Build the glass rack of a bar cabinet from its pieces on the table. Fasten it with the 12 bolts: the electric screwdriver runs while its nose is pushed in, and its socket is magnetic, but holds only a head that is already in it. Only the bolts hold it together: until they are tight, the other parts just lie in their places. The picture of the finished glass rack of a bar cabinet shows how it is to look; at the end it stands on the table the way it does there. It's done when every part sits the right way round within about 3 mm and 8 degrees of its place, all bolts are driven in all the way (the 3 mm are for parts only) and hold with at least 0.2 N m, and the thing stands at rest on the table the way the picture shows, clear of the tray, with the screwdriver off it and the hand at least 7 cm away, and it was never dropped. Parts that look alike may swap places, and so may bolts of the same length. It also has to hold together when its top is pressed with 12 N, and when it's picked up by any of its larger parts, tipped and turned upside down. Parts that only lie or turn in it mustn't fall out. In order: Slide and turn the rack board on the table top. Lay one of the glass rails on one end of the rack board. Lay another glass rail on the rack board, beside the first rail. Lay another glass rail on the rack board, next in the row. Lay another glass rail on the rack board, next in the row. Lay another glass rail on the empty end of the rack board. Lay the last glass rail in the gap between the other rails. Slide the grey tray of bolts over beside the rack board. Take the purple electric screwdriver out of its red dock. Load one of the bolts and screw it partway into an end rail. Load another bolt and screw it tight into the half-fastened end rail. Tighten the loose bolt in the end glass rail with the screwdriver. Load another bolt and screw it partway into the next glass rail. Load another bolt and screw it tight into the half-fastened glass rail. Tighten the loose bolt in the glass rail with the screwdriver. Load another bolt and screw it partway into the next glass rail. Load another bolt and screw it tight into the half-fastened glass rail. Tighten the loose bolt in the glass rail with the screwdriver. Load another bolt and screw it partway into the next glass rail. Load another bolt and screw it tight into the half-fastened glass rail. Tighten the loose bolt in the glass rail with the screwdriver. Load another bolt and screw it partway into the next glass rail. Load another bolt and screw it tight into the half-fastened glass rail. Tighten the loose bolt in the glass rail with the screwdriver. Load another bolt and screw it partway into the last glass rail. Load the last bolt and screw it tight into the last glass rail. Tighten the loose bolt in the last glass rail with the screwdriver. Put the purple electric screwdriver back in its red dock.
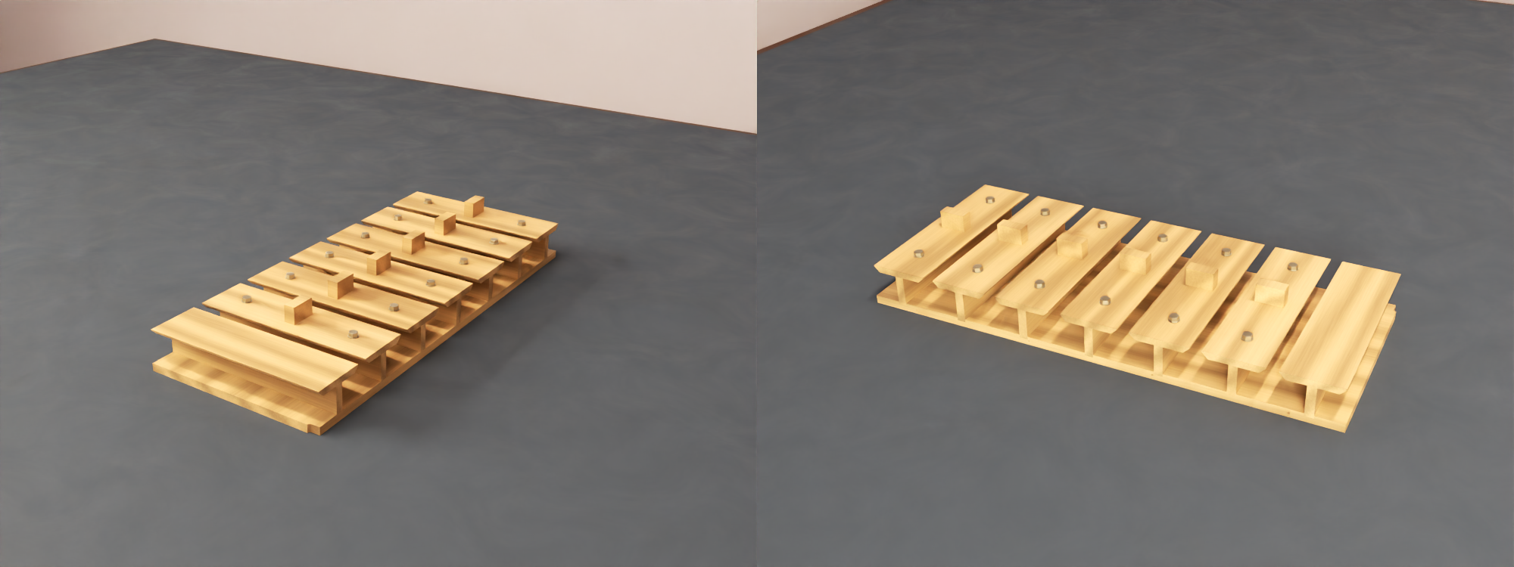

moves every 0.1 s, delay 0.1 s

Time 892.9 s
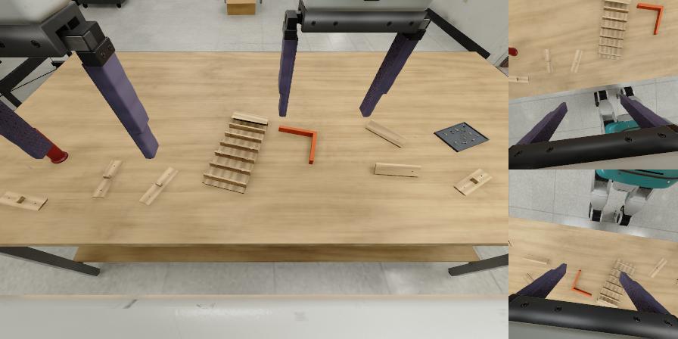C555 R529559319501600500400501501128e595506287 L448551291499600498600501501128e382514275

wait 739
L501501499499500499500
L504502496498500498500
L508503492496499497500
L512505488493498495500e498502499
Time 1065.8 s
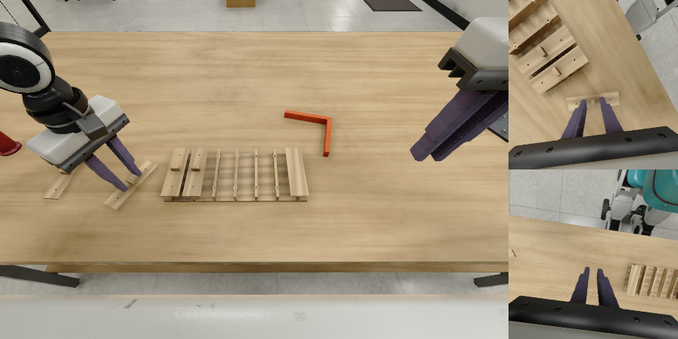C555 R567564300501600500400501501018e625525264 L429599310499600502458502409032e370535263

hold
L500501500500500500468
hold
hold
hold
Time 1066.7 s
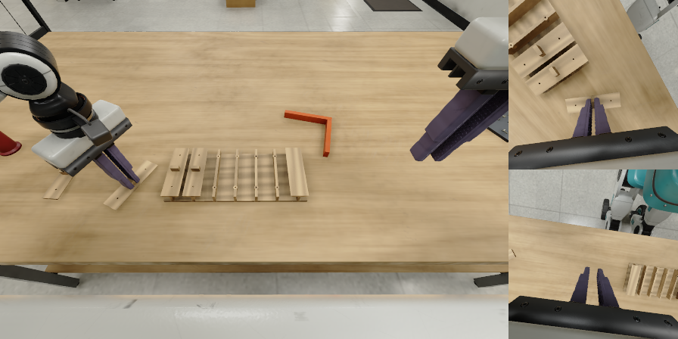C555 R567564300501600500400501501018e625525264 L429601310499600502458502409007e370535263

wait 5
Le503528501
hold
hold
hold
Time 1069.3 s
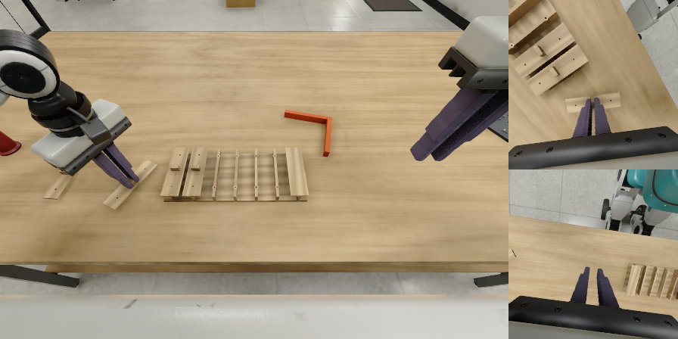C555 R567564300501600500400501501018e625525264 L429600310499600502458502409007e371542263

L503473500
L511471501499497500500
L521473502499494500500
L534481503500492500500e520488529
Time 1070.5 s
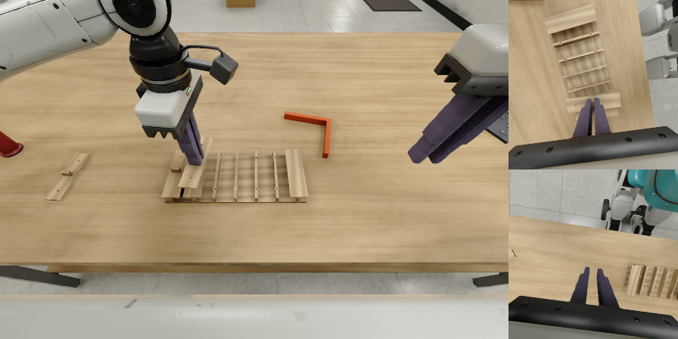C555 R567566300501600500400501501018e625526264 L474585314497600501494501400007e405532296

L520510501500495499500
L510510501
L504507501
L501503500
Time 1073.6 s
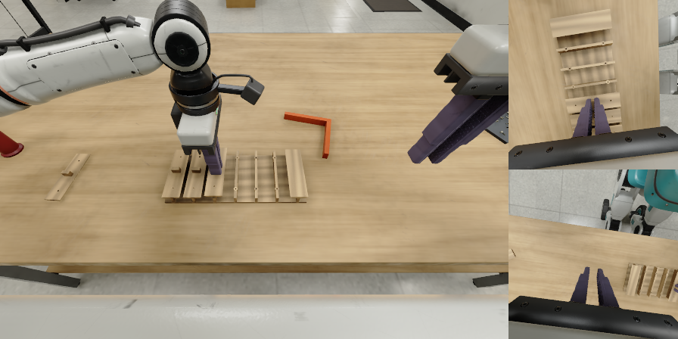C555 R567566300501600500400501501018e625526263 L478595315498600501501501400007e405537296

hold
hold
hold
hold
Le502513500
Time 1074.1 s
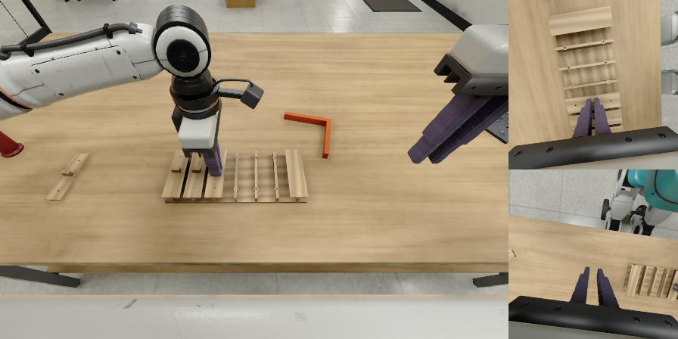C555 R567566300501600500400501501018e625526263 L478597315498600501501501400007e405538296

hold
hold
hold
hold
hold
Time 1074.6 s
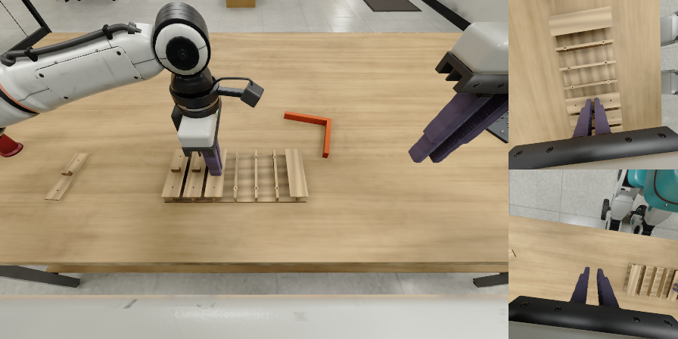C555 R567565300501600500400501501018e625526264 L478596315498600501501501400007e406541296

hold
hold
hold
L500500500500500500514
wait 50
L500499500
L500497500
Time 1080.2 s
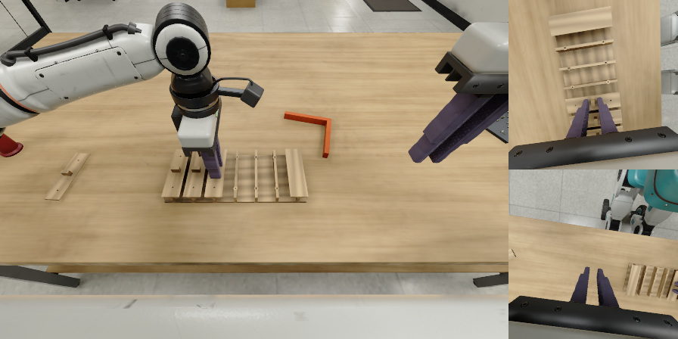C555 R567565300501600500400501501018e625526264 L478596315498600501501501400021e406541296

L500492500
L499484500
L497477501e498480500
L491475501e492475497
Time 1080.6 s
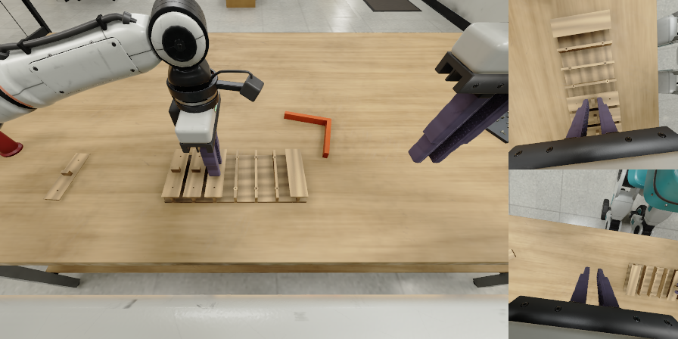C555 R567565300501600500400501501018e625526263 L477592315498600501501501400021e406539296

Re499501501 L482477501500501500505
L470484501e475482486
L460490501500501500503
L454494501e464492475
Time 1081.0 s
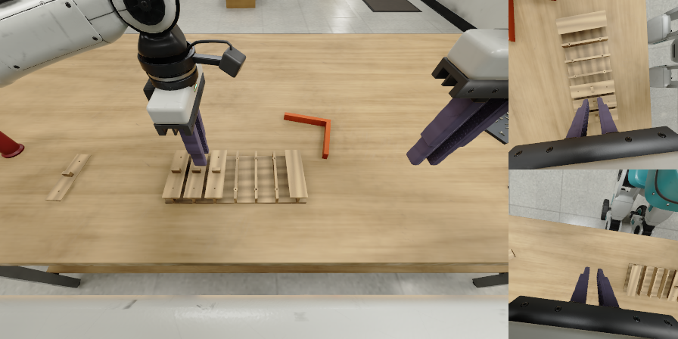C555 R567566300501600500400501501018e625526263 L470584315498600501500501400022e399531292

L451500501
L450502502499501501500
L450503501
L450502502500501500503
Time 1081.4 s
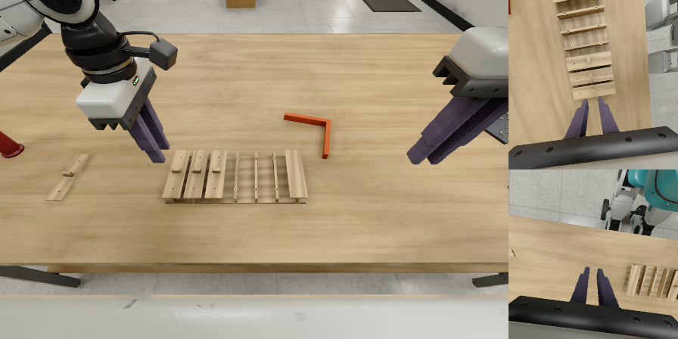C555 R567566300501600500400501501018e626526263 L449583316498600501499501400024e384530281

L450501502500501500504
L450501501500501501500
L451500500500501501505
L451500500
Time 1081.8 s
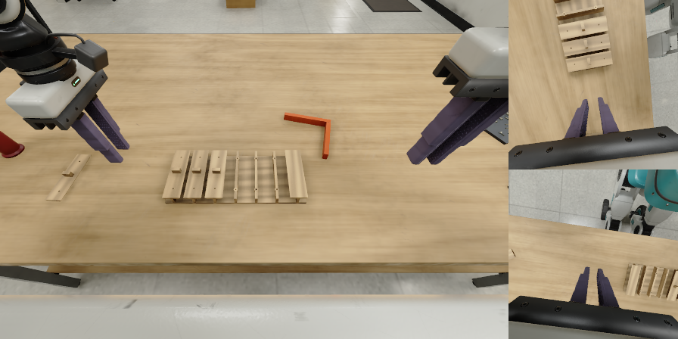C555 R567566300501600500400501501018e626526263 L427584317499600501497501400024e372532267

L450500501500501501500
L451502501
L454504501500501500503
L459507501
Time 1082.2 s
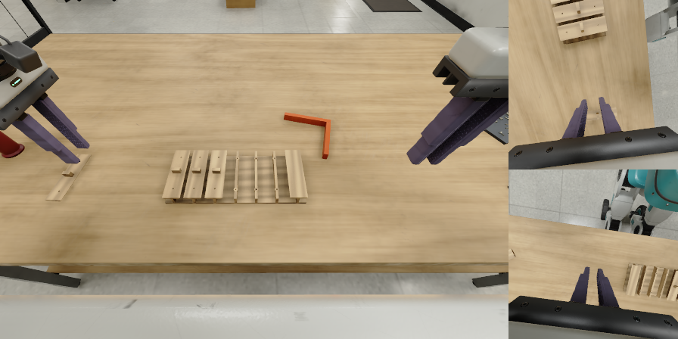C555 R567566300501600500400501501018e626526263 L405584317498600501496501400029e366533255

L466510501501501501500
L476512501
L486513500
L493511500
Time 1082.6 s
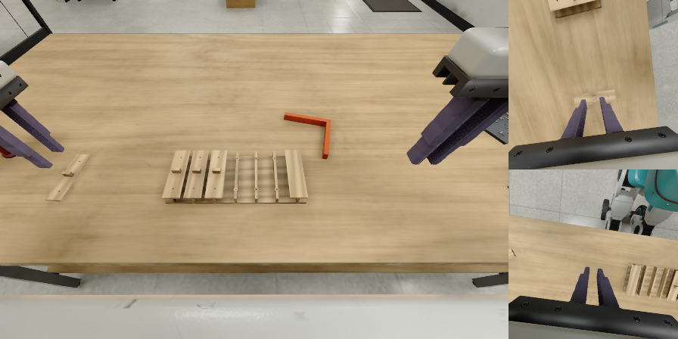C555 R567566300501600500400501501018e626526263 L390588318499600502495502400032e364534248

L498508499
hold
L500501500
hold
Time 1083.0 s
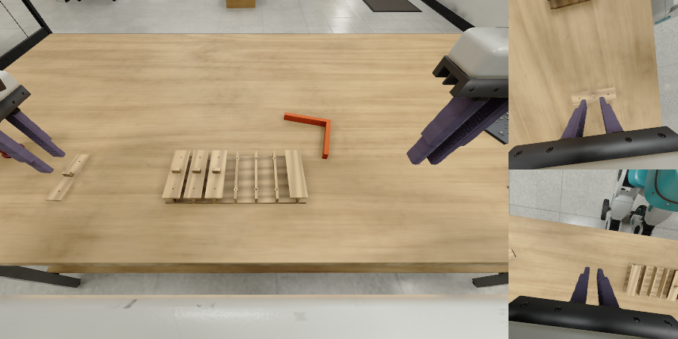C555 R567566300501600500400501501018e625526263 L388591317498600502495502400032e363534247

hold
L501500500
hold
hold
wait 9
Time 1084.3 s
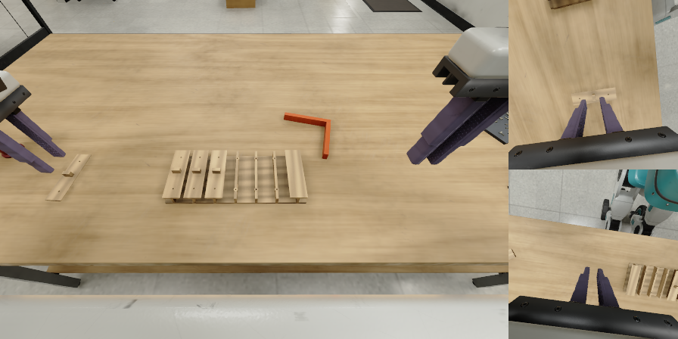C555 R567566300501600500400501501018e625526263 L389591318498600502495502400032e363534247

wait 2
L500504500
L500508499
L500515499
L500519499
L500519499
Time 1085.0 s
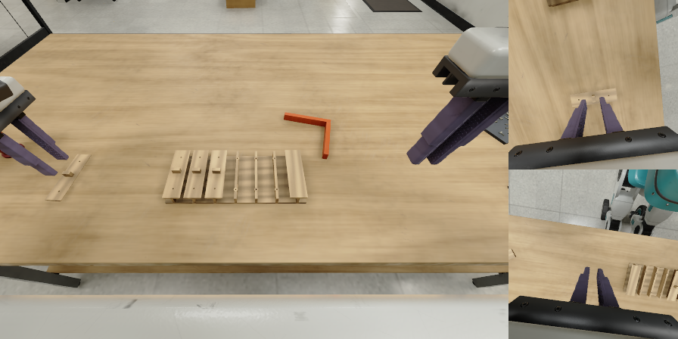C555 R567566300501600500400501501018e625526263 L389595317498600502495502400032e363535246

L500517499
L500512500
L500507500
L500503500
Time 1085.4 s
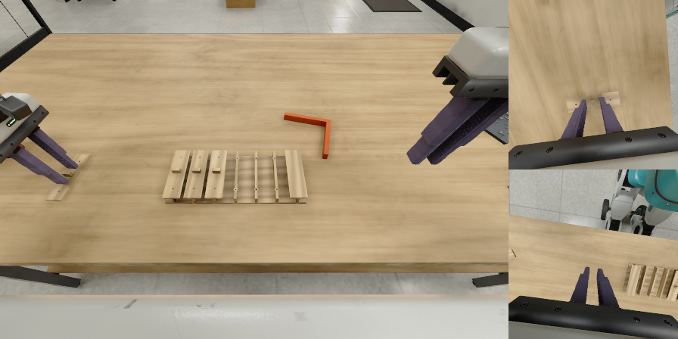C555 R567566300501600500400501501018e625526263 L389603317498600502495502400032e363536246

L500501500500500500468
hold
hold
hold
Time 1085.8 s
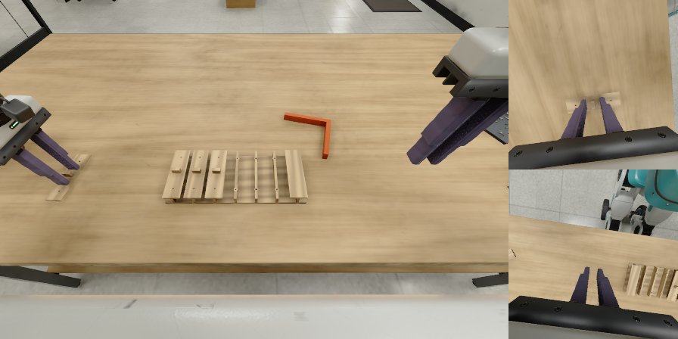C555 R567566300501600500400501501018e625526263 L389603317498600502495502400024e363537246

hold
hold
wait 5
Le501513501
Re499501501
